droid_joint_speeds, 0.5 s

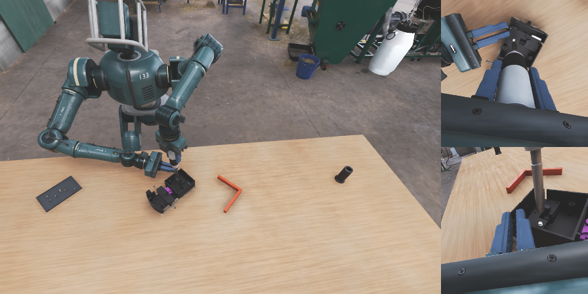R joints 67 20 -97 97 -25 -4 -88, 441 164 67, 24 95 -20, 97 -25 0, 7. L joints 141 21 -146 93 -39 67 173, 480 173 203, 0 -1 -100, 68 73 -1, 37. Torso joints 282. Base. Camera 1007 234 863, -64 15 -75, 15 99 6

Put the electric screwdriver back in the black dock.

[0.00, 0.00, 0.00, 0.00, 0.00, 0.00, 0.00, 0.92, 0.00, 0.00, 0.00, 0.00, 0.00, 0.00, 0.00, 0.99, 0.000, 0.000, 0.000, 0.000]
